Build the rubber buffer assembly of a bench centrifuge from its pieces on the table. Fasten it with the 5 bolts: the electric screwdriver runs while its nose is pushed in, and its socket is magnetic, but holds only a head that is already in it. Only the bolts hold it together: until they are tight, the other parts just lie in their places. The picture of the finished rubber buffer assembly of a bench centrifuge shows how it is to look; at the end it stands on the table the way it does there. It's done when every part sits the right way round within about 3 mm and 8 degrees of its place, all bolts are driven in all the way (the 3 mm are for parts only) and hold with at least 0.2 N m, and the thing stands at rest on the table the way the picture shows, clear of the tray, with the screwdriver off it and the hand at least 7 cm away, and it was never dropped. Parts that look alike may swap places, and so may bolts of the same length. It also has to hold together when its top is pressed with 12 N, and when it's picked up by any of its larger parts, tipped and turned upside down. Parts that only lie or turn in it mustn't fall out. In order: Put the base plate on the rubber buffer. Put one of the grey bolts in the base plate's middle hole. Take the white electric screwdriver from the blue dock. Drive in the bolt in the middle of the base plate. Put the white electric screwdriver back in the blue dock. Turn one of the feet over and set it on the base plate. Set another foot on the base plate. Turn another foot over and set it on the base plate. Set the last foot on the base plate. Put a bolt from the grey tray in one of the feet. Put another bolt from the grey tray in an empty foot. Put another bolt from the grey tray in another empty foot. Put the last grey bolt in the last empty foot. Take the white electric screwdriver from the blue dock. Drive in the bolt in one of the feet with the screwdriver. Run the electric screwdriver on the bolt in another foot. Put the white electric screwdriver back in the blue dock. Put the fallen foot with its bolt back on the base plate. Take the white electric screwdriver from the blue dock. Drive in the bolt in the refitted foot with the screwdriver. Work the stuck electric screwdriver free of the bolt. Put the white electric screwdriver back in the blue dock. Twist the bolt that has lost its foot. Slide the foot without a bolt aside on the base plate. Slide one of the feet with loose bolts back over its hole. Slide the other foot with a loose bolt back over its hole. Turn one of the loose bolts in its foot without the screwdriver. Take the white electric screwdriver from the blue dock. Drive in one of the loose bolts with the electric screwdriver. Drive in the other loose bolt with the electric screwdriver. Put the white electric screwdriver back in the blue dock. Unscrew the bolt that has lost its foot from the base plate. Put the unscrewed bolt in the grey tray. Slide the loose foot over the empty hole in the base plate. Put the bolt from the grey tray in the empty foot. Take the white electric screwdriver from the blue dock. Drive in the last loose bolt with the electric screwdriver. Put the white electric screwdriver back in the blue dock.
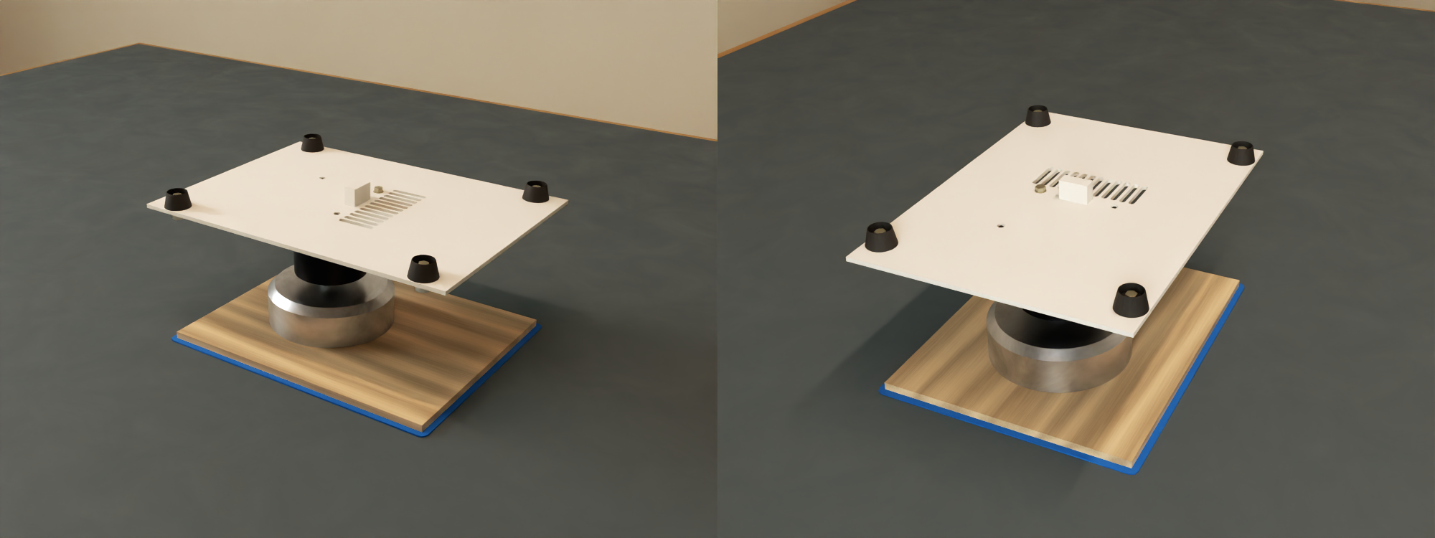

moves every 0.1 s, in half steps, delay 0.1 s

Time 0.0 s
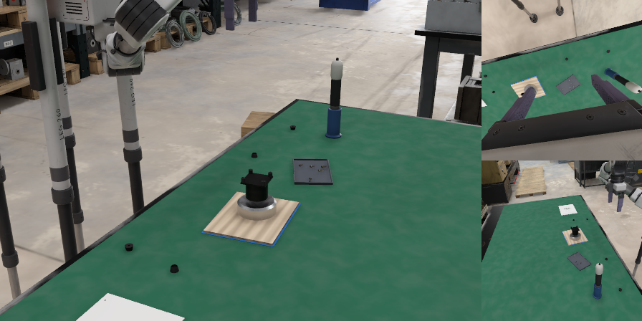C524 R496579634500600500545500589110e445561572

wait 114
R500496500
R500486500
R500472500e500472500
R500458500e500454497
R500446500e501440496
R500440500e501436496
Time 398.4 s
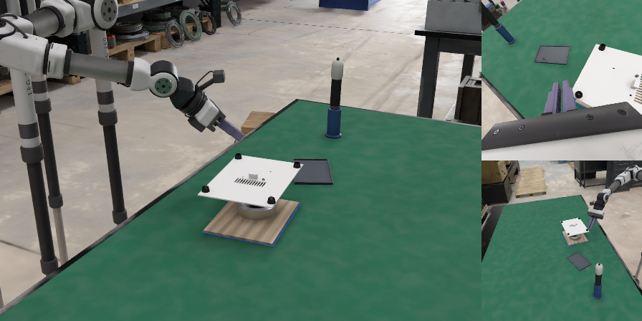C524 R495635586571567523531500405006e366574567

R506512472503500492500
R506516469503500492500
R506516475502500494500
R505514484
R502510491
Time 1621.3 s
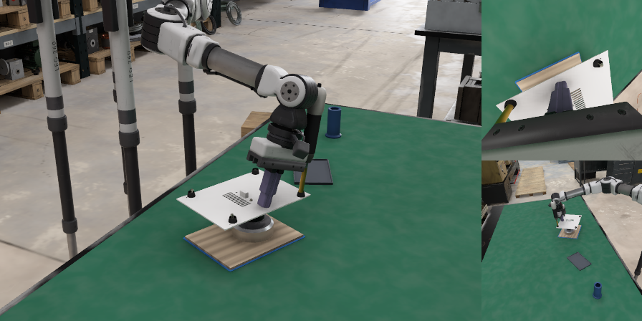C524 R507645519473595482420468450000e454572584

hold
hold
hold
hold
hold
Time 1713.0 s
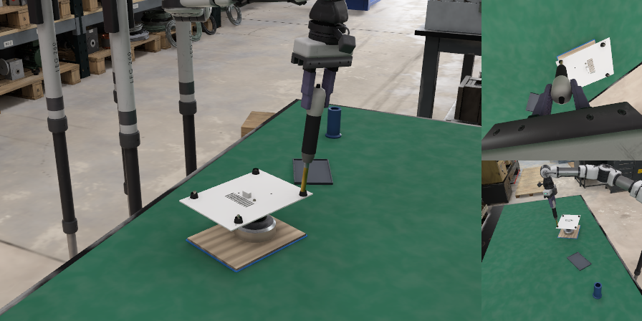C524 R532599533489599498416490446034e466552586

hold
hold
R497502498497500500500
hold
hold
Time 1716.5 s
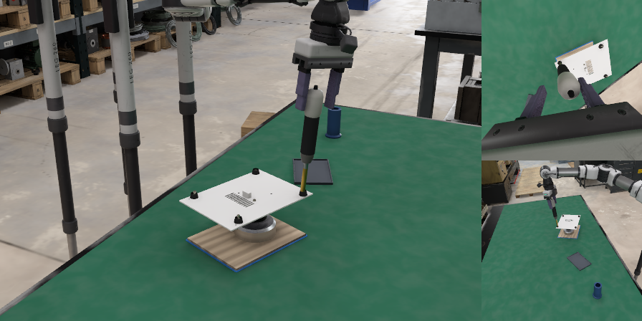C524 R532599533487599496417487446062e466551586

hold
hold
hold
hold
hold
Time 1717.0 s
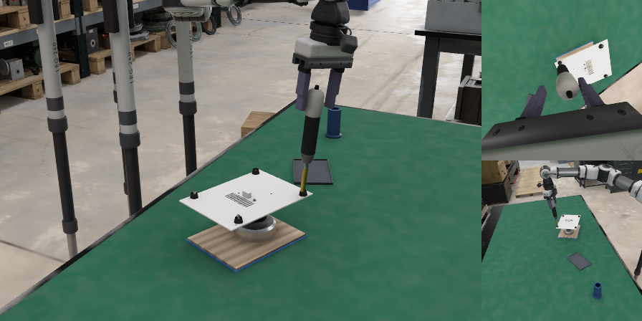C524 R532599533487599496417487446062e466551586

hold
hold
hold
hold
hold
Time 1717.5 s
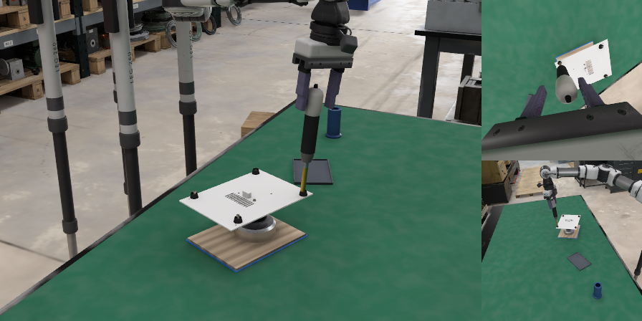C524 R532599533487599496417487446062e466551586

hold
hold
hold
hold
hold
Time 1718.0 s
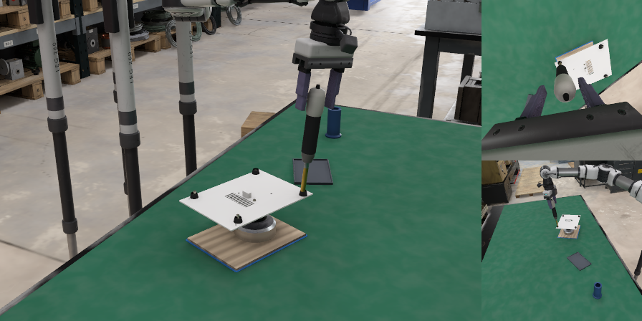C524 R532599533487599496417487446062e466551586

hold
hold
hold
hold
hold
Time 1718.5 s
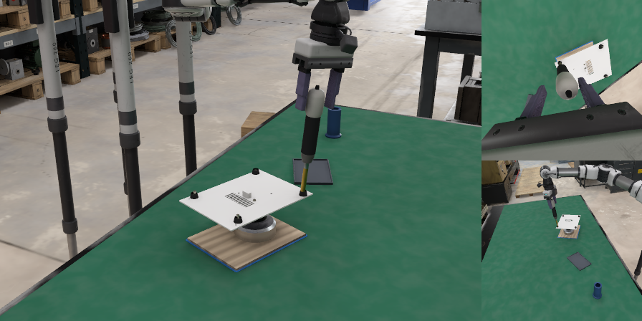C524 R532599533487599496417487446062e466551586

hold
hold
hold
hold
hold
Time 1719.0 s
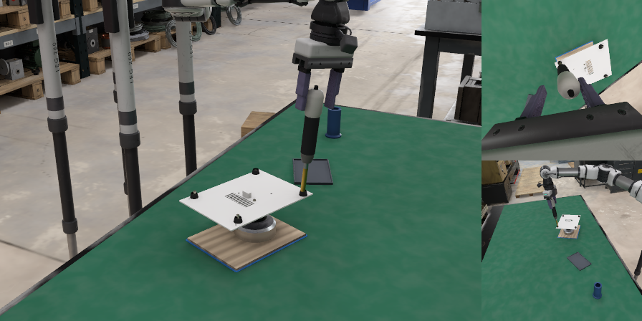C524 R532599533487599496417487446062e466551586

hold
hold
hold
hold
hold
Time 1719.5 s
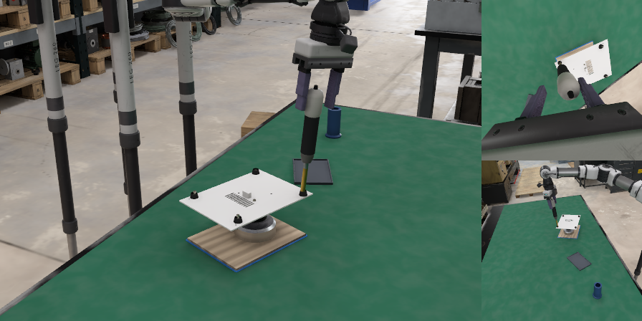C524 R532599533487599496417487446062e466551586

hold
hold
hold
hold
hold
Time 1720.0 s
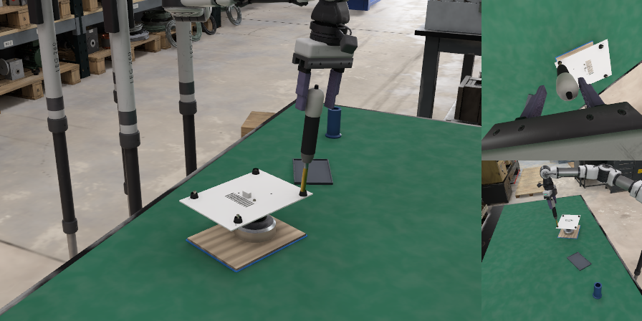C524 R532599533487599496417487446062e466551586

hold
hold
hold
hold
hold
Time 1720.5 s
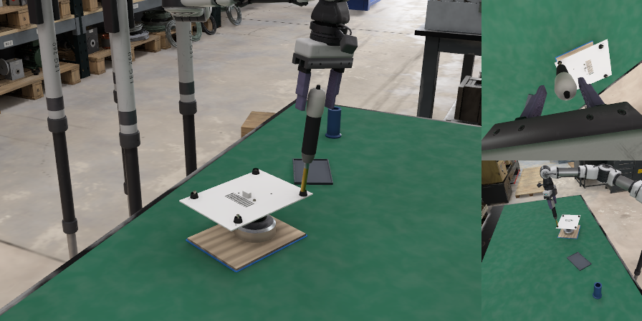C524 R532599533487599496417487446062e466551586

hold
hold
hold
hold
hold
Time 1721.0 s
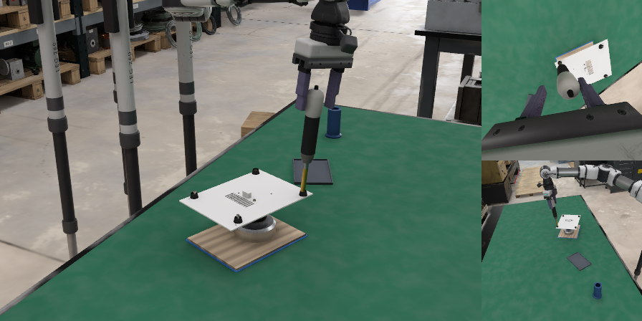C524 R532599533487599496417487446062e466551586

hold
hold
hold
hold
hold
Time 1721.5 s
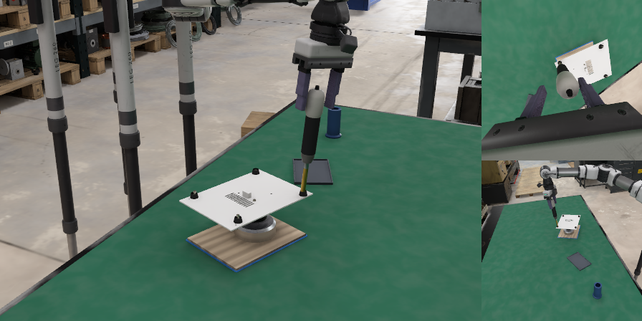C524 R532599533487599496417487446062e466551586

hold
hold
hold
hold
hold
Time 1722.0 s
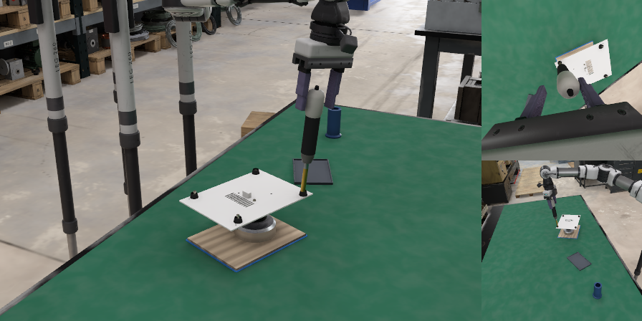C524 R532599533487599496417487446062e466551586

hold
hold
hold
hold
hold
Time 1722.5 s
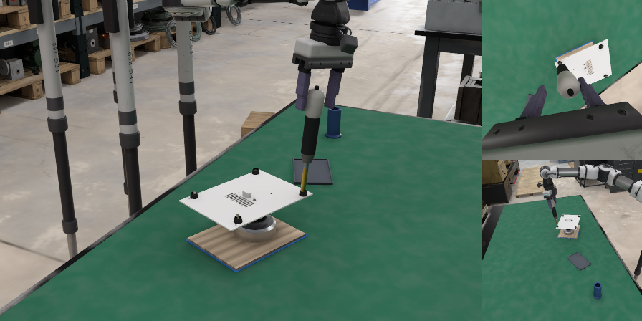C524 R532599533487599496417487446062e466551586

hold
hold
hold
hold
hold
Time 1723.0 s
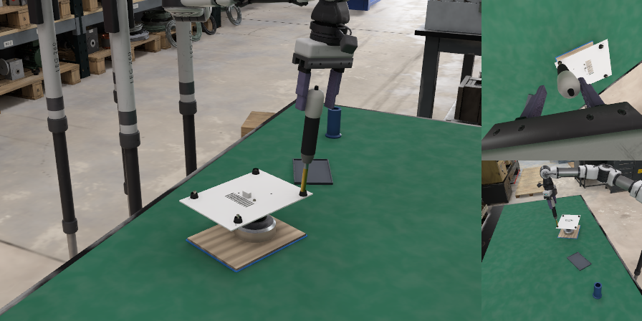C524 R532599533487599496417487446062e466551586

hold
hold
hold
hold
hold
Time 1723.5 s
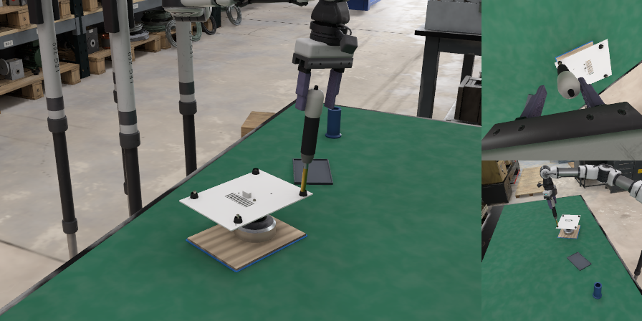C524 R532599533487599496417487446062e466551586

hold
hold
hold
hold
hold
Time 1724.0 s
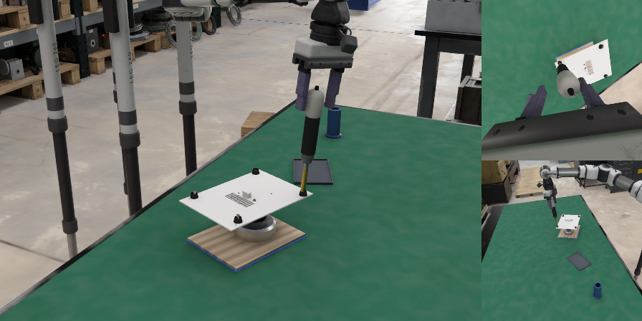C524 R532599533487599496417487446062e466551586

hold
hold
hold
hold
hold
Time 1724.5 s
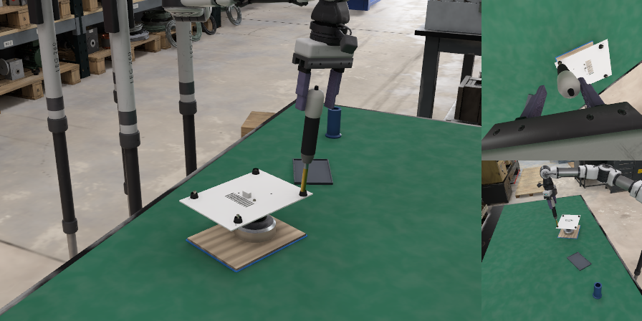C524 R532599533487599496417487446062e466551586

hold
hold
hold
hold
hold
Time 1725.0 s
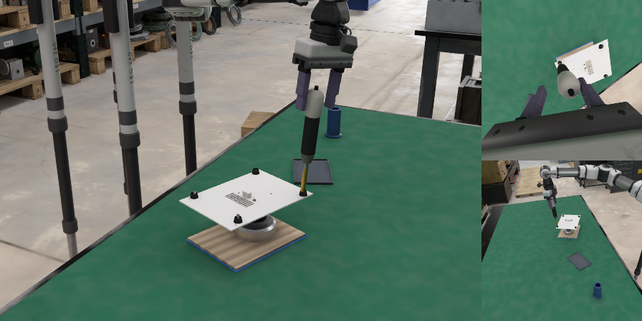C524 R532599533487599496417487446062e466551586

hold
hold
hold
hold
hold
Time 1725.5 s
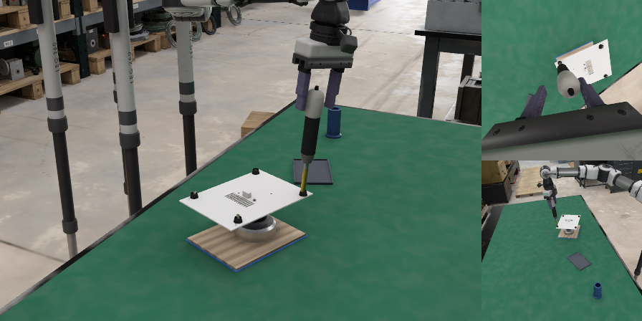C524 R532599533487599496417487446062e466551586

hold
hold
hold
hold
hold
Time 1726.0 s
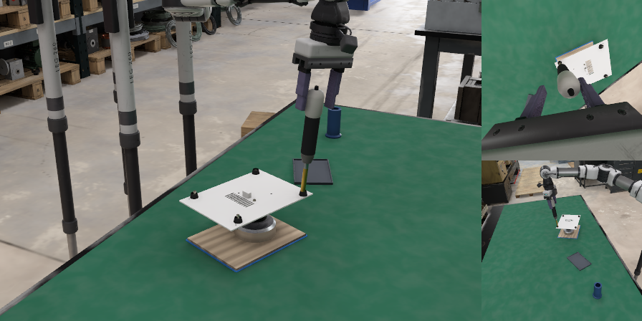C524 R532599533487599496417487446062e466551586

hold
hold
hold
hold
hold
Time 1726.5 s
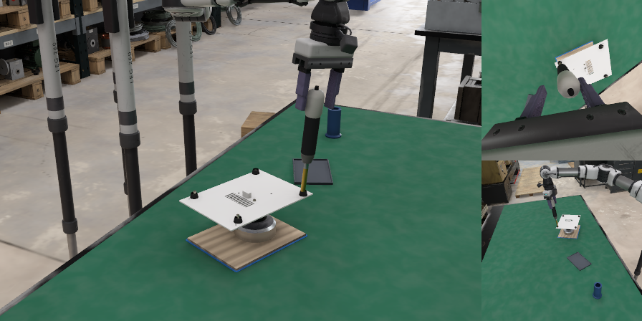C524 R532599533487599496417487446062e466551586

hold
hold
hold
hold
hold
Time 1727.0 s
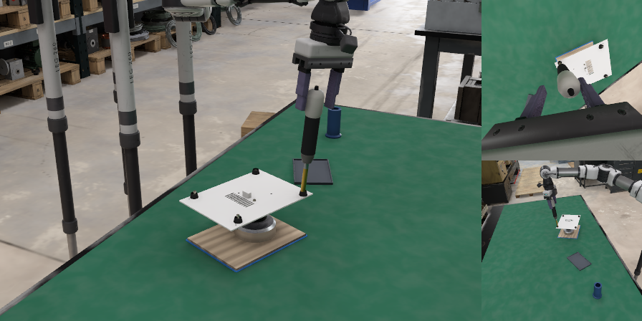C524 R532599533487599496417487446062e466551586

hold
hold
hold
hold
hold
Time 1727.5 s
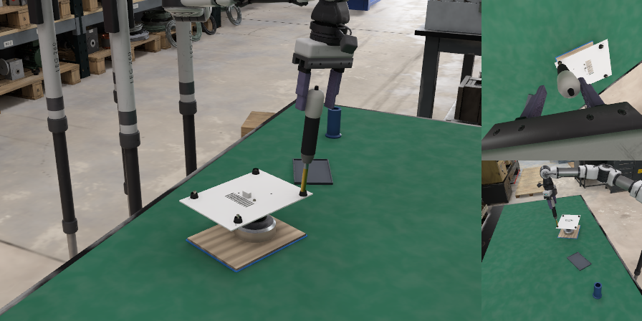C524 R532599533487599496417487446062e466551586

hold
hold
hold
hold
hold
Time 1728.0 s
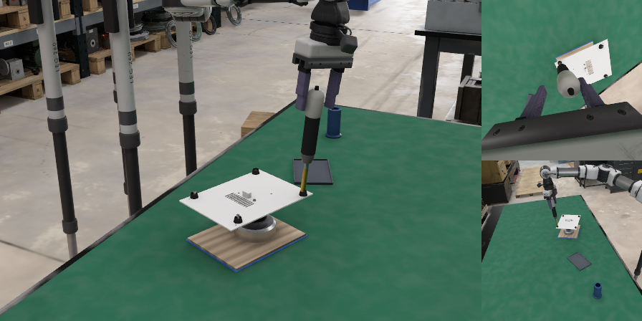C524 R532599533487599496417487446062e466551586

hold
hold
hold
hold
hold
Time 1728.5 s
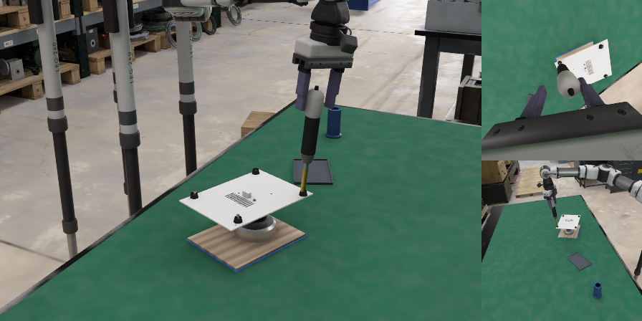C524 R532599533487599496417487446062e466551586

hold
hold
hold
hold
hold
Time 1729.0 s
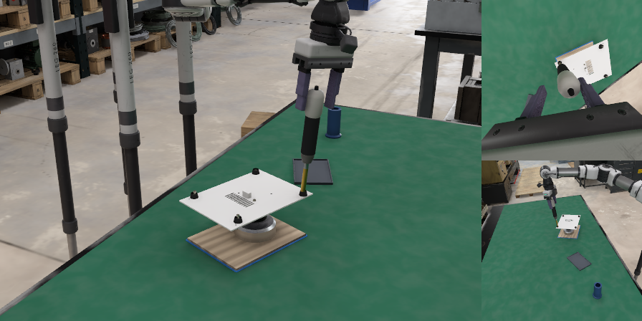C524 R532599533487599496417487446062e466551586

hold
hold
hold
hold
hold
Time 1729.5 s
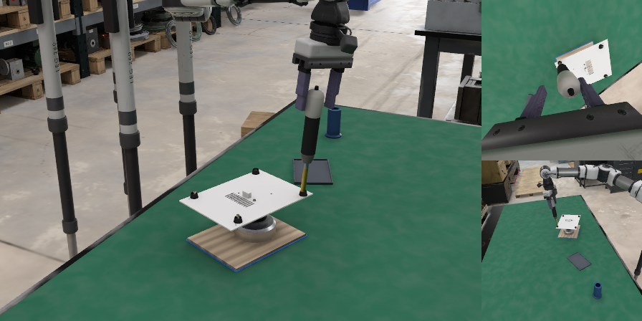C524 R532599533487599496417487446062e466551586

hold
hold
hold
hold
hold
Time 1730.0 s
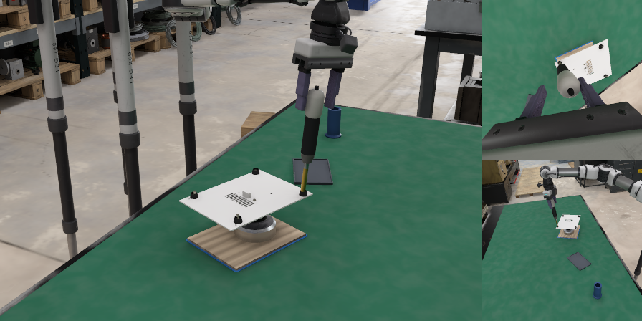C524 R532599533487599496417487446062e466551586

hold
hold
hold
hold
hold
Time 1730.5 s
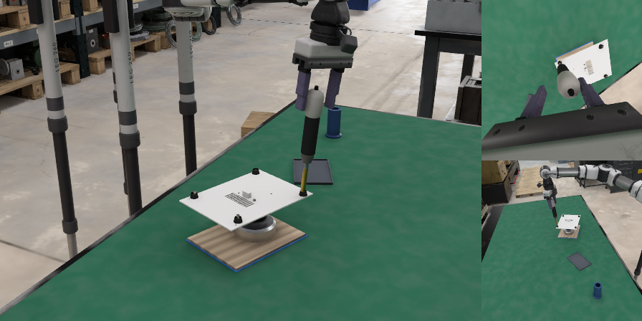C524 R532599533487599496417487446062e466551586

hold
hold
hold
hold
hold
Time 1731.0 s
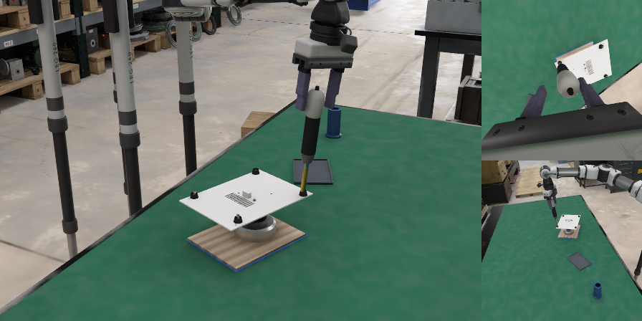C524 R532599533487599496417487446062e466551586

hold
hold
hold
hold
hold
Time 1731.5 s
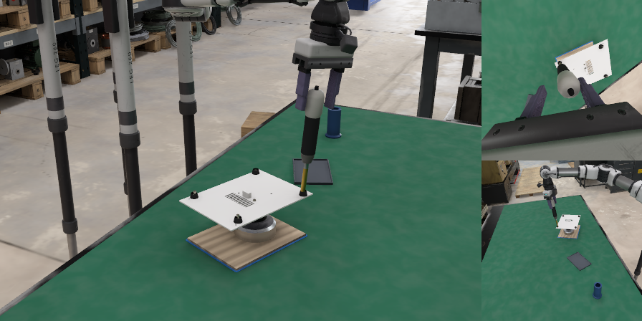C524 R532599533487599496417487446062e466551586

hold
hold
hold
hold
hold
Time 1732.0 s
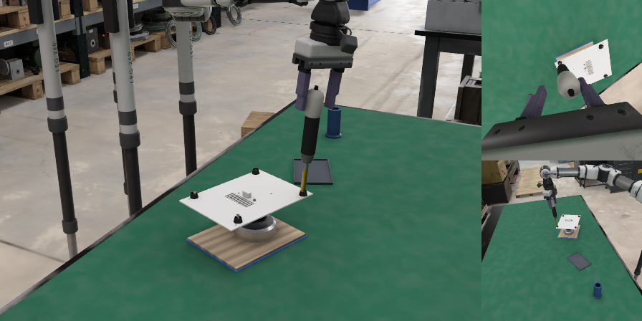C524 R532599533487599496417487446062e466551586

hold
hold
hold
hold
hold
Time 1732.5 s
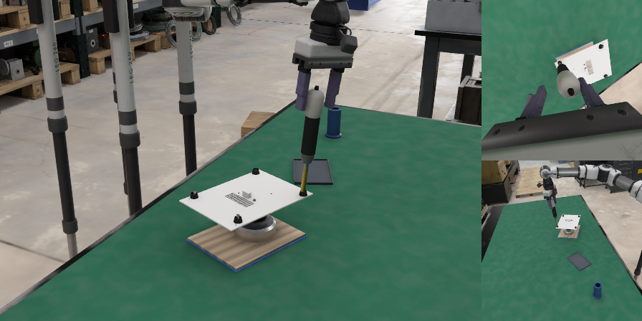C524 R532599533487599496417487446062e466551586

hold
hold
hold
hold
hold
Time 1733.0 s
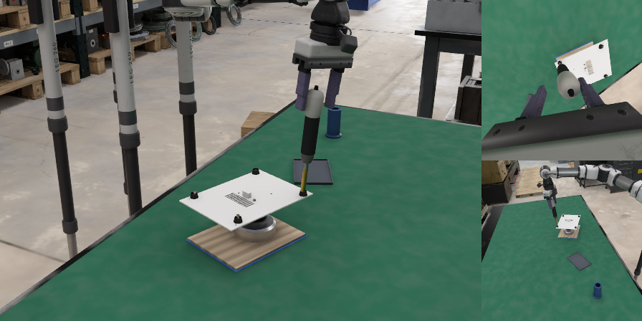C524 R532599533487599496417487446062e466551586

hold
hold
hold
hold
hold
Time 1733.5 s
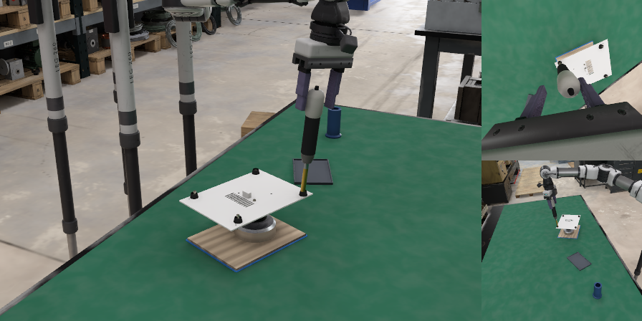C524 R532599533487599496417487446062e466551586

hold
hold
hold
hold
hold
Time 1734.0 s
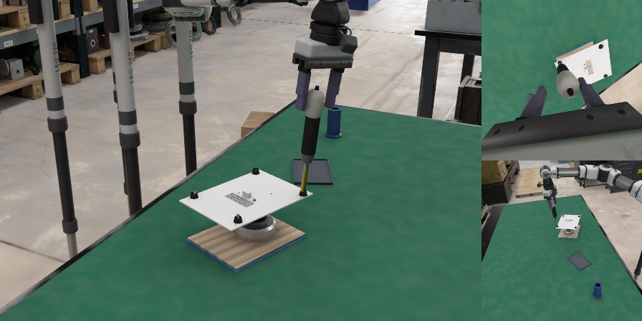C524 R532599533487599496417487446062e466551586

hold
hold
hold
hold
hold
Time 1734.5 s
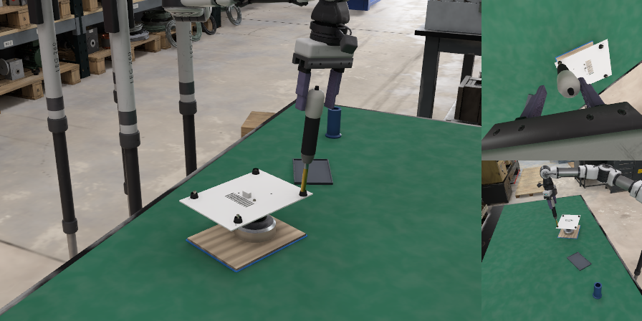C524 R532599533487599496417487446062e466551586

hold
hold
hold
hold
hold
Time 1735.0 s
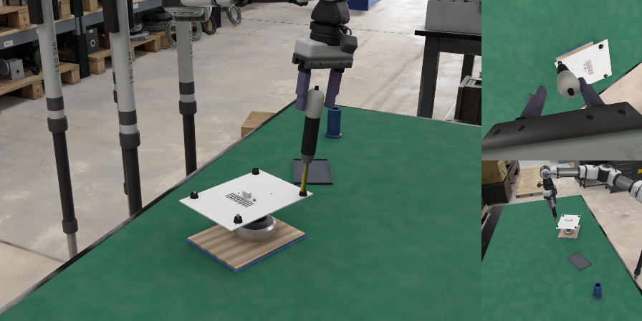C524 R532599533487599496417487446062e466551586

hold
hold
hold
hold
hold
